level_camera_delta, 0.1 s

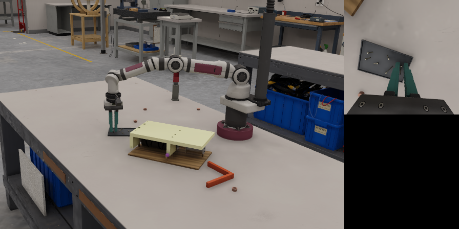R -247 675 1751, 0 100 0, -95 0 -31, 11. Camera 699, 1 32 95, 100 -4 0

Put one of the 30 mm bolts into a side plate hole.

R500501500
